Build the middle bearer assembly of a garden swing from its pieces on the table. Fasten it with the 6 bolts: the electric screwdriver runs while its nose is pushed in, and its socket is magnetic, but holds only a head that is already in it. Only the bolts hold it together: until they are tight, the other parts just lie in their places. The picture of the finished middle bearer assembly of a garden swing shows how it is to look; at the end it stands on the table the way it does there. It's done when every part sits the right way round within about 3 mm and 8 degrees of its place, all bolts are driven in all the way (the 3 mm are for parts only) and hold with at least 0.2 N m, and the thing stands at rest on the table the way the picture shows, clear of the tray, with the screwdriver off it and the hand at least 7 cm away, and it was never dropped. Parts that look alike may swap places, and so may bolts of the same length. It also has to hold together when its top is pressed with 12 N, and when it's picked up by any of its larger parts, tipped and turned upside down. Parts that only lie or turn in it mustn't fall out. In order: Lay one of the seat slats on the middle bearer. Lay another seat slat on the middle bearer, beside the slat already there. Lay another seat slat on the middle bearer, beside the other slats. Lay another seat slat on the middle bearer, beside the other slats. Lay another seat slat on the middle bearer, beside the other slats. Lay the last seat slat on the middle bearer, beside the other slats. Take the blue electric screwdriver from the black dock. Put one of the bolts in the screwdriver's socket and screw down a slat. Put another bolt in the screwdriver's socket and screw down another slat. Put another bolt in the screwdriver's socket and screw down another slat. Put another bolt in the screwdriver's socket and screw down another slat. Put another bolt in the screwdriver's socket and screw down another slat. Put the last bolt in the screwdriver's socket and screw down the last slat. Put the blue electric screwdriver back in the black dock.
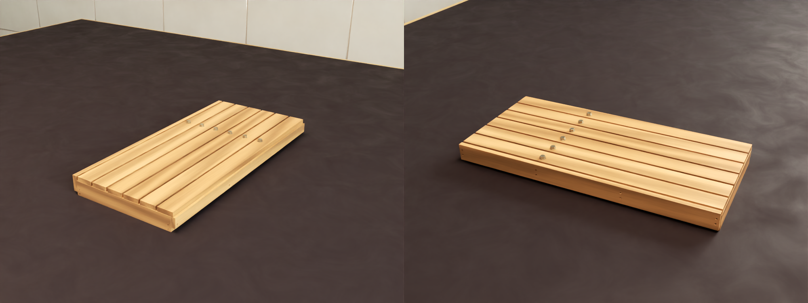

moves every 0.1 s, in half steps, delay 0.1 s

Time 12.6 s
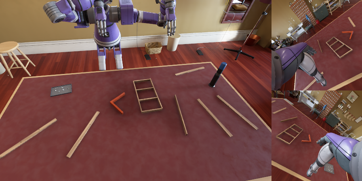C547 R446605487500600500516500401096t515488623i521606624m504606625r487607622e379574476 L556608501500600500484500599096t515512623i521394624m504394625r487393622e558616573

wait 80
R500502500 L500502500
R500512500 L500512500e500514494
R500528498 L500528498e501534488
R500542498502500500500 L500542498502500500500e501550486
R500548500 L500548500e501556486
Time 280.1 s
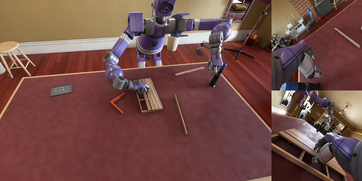C547 R517690425541591506589458520026t515526625i524568626m507567626r490542561e452659482 L630654440500600500485500599015t517474606i517432607m506457574r490460566e669606527

Rm500501500r500499504
hold
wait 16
R502498496
R505498488
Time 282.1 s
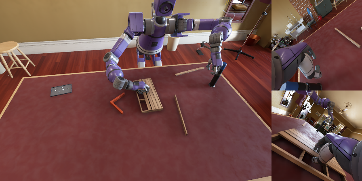C547 R517690425541591506589458520027t515526625i524568626m507568626r490540566e452659482 L630654440500600500485500599015t517474606i517432607m506457574r490460566e669606527

R508498477
R508496471
R508496473
R506496475
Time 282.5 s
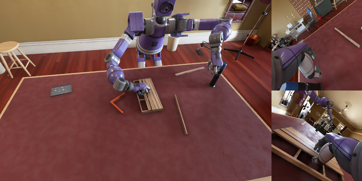C547 R518690421541591506589458520027t515526625i524568626m507568626r490540566e455659479 L630654440500600500485500599015t517474606i517432607m506457574r490460566e669606527

R507496481
R503498490
R504500498
R506502502
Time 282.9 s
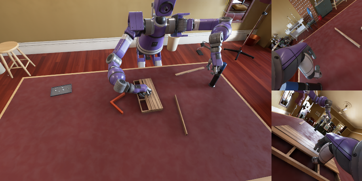C547 R519689417541591506589458520027t515526625i524568626m507568626r490540566e459658475 L630654440500600500485500599015t517474606i517432607m506457574r490460566e669606527

hold
R504500502
hold
hold
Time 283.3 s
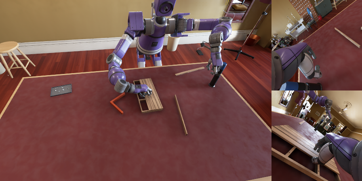C547 R520689417541591506589459520027t515526625i524568626m507568626r490540566e459658475 L630654440500600500485500599015t517474606i517432607m506457574r490460566e669606527

R498500500
R496500498
R494500498
hold
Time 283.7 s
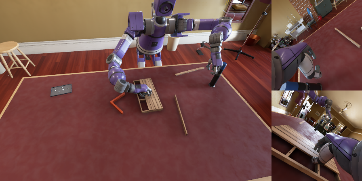C547 R520689417541591506589458520027t515526625i524568626m507568626r490540566e459658475 L630654440500600500485500599015t517474606i517432607m506457574r490460566e669606527

hold
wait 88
R500492500
R498480500
R496462500500502500500e486482497
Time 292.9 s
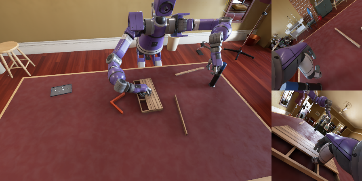C547 R519688417541591506589458520027t515526625i524568626m507568626r490540566e459658475 L630654440500600500485500599015t517474606i517432607m506457574r490460566e669606527

R494450500502506502500
R490452501506514506500
R486468501511524509500
R482480501511530509500
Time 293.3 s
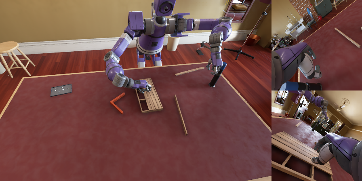C547 R518678417539592506591461511027t515526625i524568626m507568626r490540566e455654476 L630654440500600500485500599015t517474606i517432607m506457574r490460566e669606527

R480484501511534509500
R478486502511534511500
R480486503511534511500
R482486503511534511500
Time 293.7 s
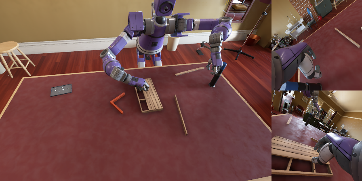C547 R513675417532595504594469484027t515526625i524568626m507568626r490540566e447651481 L630654440500600500485500599015t517474606i517432607m506457574r490460566e669606527

R480488503509534509500
R478488502509534509500
R480486501509534511500
R482488501507536512500
